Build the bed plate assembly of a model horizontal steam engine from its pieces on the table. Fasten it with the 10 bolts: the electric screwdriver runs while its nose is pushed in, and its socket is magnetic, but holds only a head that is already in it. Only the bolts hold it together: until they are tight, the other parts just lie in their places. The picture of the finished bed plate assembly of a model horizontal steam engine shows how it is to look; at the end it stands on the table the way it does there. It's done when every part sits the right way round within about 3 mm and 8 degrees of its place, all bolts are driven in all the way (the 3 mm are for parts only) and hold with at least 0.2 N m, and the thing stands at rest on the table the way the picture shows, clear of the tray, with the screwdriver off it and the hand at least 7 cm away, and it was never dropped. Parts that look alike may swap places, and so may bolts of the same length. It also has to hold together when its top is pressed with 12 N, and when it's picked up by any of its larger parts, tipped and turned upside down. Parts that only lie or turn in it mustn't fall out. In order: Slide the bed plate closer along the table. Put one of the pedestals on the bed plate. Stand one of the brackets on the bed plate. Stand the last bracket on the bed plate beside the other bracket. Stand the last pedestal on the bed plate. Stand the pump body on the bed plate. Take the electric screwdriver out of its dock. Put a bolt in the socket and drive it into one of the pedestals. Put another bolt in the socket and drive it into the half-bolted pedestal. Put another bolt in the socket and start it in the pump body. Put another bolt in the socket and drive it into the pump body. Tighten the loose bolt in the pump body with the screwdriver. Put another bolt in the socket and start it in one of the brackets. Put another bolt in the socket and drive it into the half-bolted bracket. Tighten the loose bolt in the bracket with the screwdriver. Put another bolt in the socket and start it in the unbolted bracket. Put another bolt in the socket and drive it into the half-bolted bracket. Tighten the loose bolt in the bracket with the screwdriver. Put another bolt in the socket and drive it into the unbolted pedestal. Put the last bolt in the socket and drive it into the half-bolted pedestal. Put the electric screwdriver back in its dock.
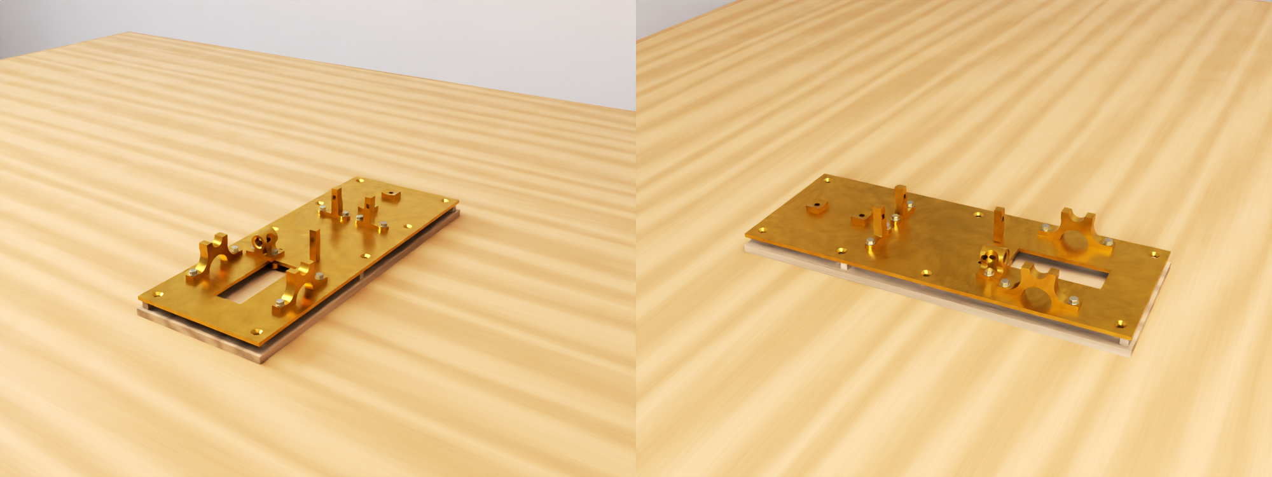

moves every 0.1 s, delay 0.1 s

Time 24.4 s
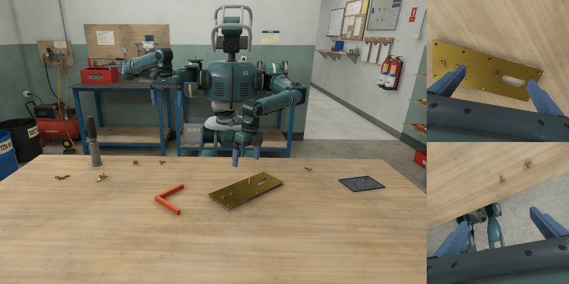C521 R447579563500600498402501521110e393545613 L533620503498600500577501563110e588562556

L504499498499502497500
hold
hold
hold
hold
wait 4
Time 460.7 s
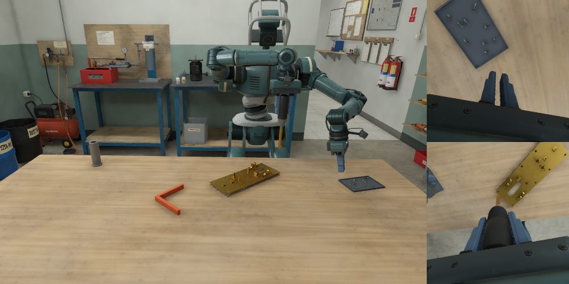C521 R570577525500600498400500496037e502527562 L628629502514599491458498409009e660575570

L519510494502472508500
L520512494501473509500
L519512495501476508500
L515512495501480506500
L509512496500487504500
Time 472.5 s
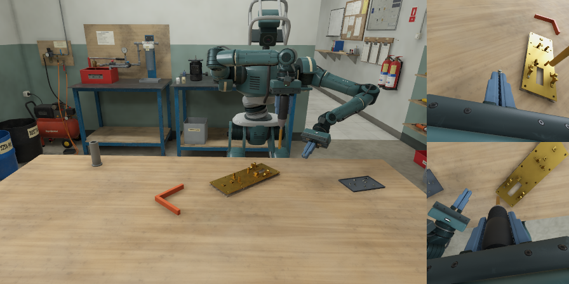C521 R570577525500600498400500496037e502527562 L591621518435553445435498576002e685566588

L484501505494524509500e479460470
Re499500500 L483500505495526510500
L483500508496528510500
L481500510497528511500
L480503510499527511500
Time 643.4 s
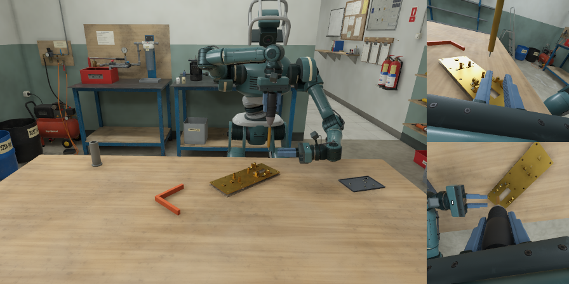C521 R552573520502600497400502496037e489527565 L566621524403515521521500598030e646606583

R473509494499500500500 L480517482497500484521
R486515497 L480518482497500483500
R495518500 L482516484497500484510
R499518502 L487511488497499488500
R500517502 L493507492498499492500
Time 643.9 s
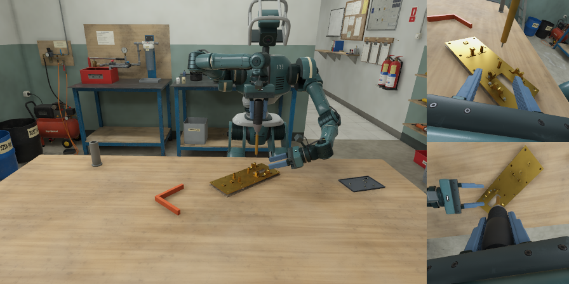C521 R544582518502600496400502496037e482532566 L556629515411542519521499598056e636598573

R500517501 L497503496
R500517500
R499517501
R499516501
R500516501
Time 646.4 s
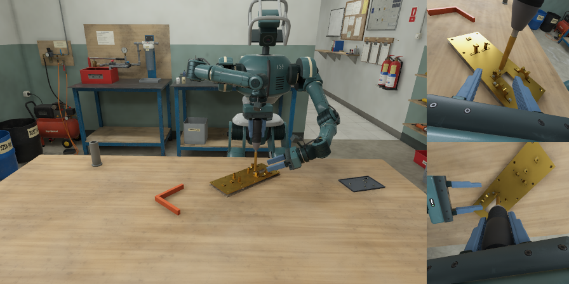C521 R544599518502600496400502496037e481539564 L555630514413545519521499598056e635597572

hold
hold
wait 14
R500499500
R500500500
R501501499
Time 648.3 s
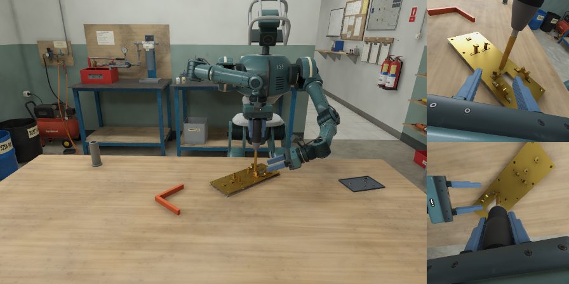C521 R544599518502600496400502496037e481539564 L555630514413545519521499598056e635597572

R501502499
R501502500
R500502500
R500502500
R500501500
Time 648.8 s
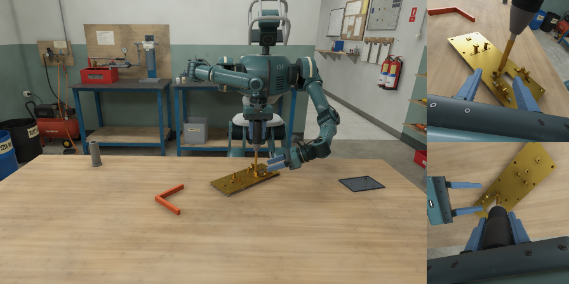C521 R544601518502600496400502496037e481540564 L555630514413545519521499598056e635597572

hold
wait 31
R500499500
R501500500
R501501500
R501501501
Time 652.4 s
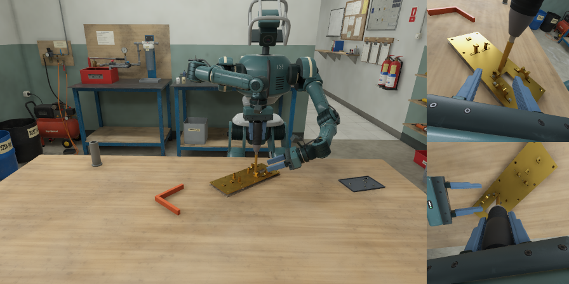C521 R544602518502600496400502496037e481540564 L555630514413545519521499598056e635597572

R500501501
hold
hold
R500500500
hold
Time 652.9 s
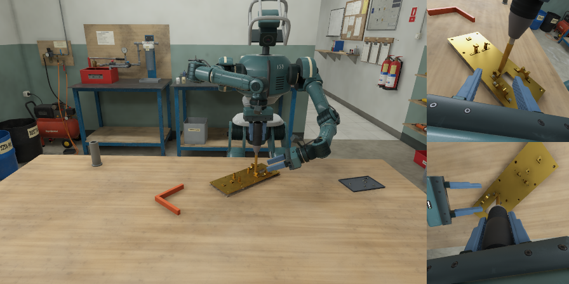C521 R544602518502600496400502496037e481541564 L555630514413545519521499598056e635597572

hold
hold
hold
hold
hold
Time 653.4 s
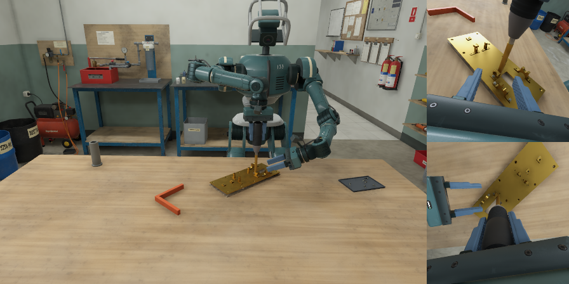C521 R544602518502600496400502496037e481541564 L555630514413545519521499598056e635597572

hold
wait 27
R500502501
R500504501
R500507501
R500508500
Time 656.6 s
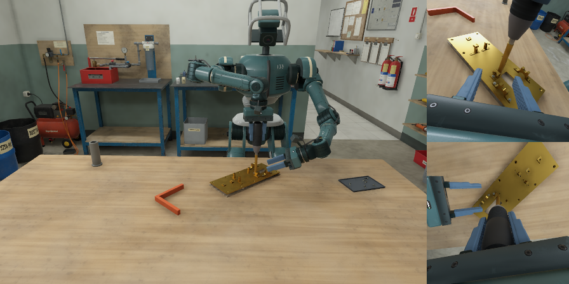C521 R544603518502600496400502496037e481541564 L555630514413545519521499598056e635597572

R500507500
hold
R499507500
hold
hold
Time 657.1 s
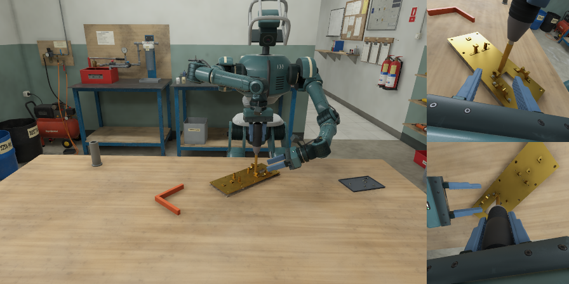C521 R544604518502600496400502496037e481541564 L555630514413545519521499598056e635597572

hold
hold
hold
hold
hold
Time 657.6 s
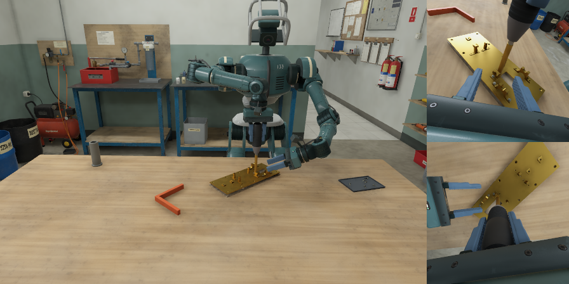C521 R544604518502600496400502496037e481541564 L555630514413545519521499598056e635597572

R500507500
hold
hold
R500507501
hold
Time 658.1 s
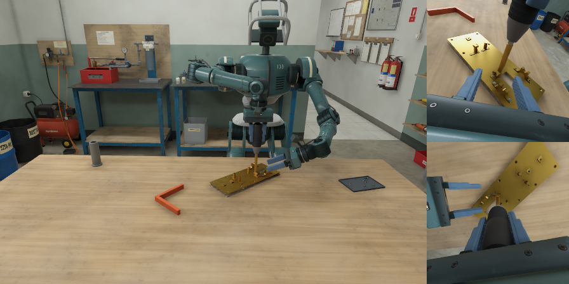C521 R544604518502600496400502496037e481541564 L555629514413545519521499598056e635597572

hold
hold
hold
hold
hold
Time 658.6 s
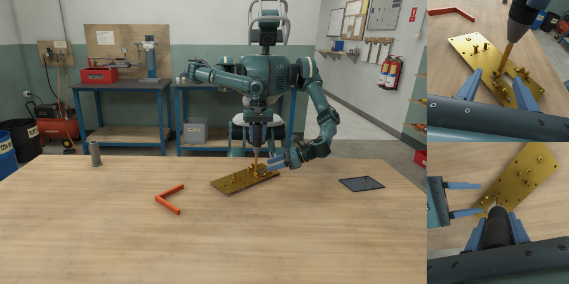C521 R544604518502600496400501496037e481541564 L555630514413545519521499598056e635597572

hold
hold
R499506500
hold
R500506500
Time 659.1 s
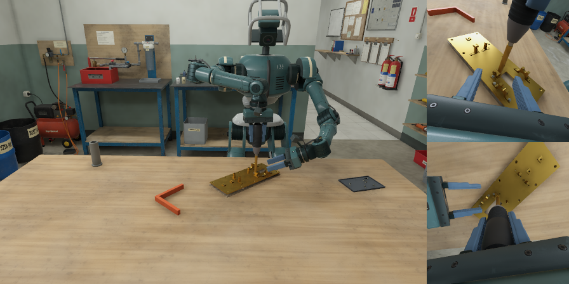C521 R544604518502600496400502496037e481542564 L555629514413545519521499598056e635597572

hold
R500506500
hold
hold
R499507500
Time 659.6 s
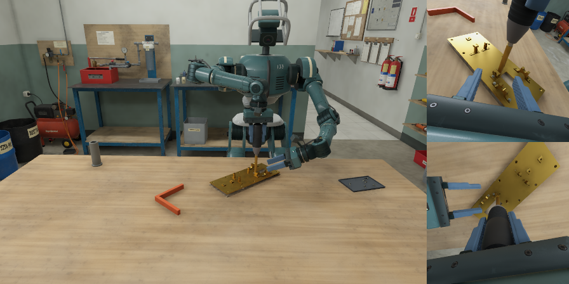C521 R544604518502600496400501496037e481542564 L555630514413545519521499598056e635597572

hold
R500507500
hold
hold
hold
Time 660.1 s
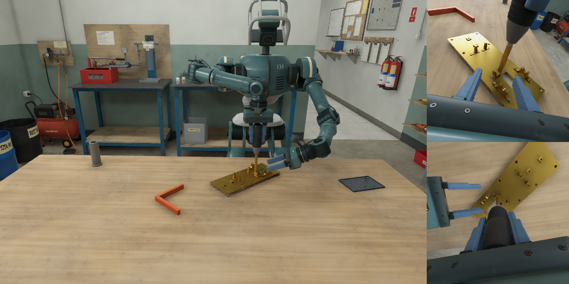C521 R545604518501600496400501495037e481542564 L555629514413545519521499598056e635597572

hold
hold
hold
hold
hold
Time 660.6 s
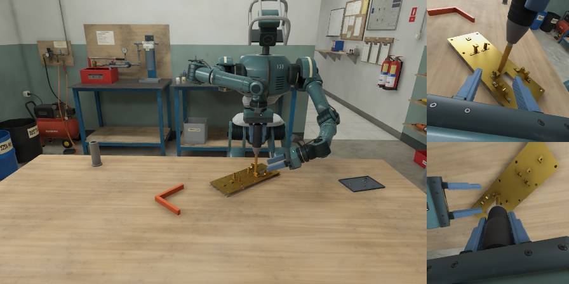C521 R545604518502600496400501496037e481542564 L555629514413545519521499598056e635597572

hold
R500506500
R500504500
R499502500
R499500500
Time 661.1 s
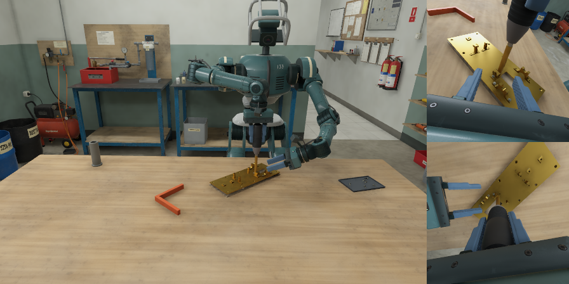C521 R544604518502600496400502496037e481542564 L555630514413545519521499598056e635597572

R500499500
hold
hold
hold
L500501500
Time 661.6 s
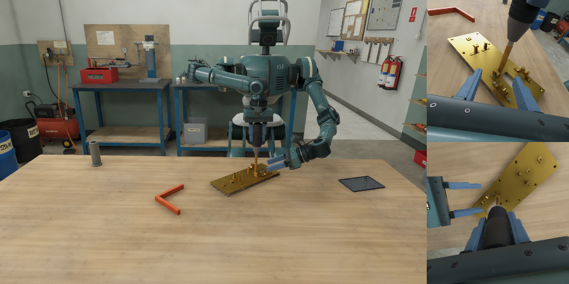C521 R544604518502600496400502496037e481541564 L555630514413545519521499598056e635597572

hold
hold
hold
hold
hold
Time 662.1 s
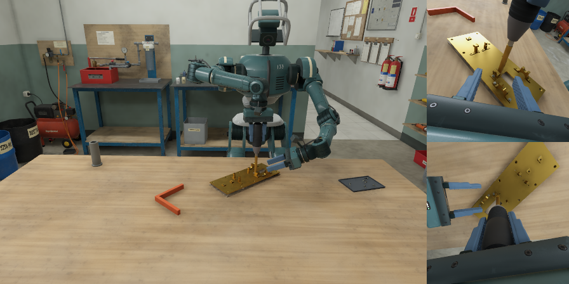C521 R544604518502600496400502496037e481541564 L555630514413545519521499598056e635597572

hold
hold
hold
hold
hold
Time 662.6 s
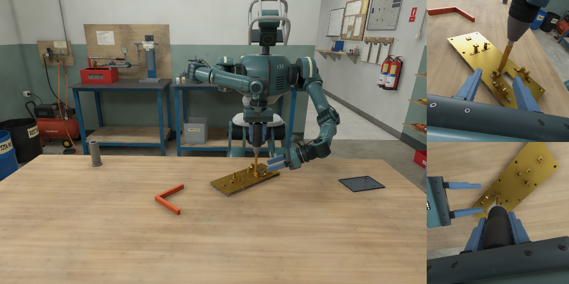C521 R544604518502600496400502496037e481541564 L555630514413545519521499598056e635597572

hold
hold
hold
hold
hold
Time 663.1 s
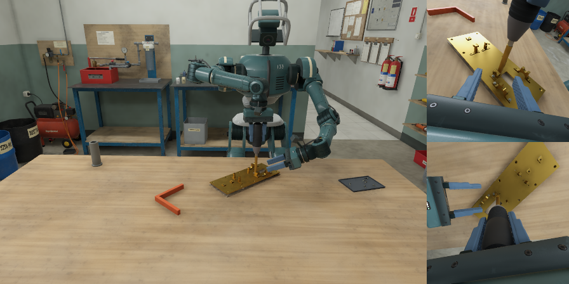C521 R544604518502600496400502496037e481541564 L555630514413545519521499598056e635597572

hold
hold
hold
hold
hold
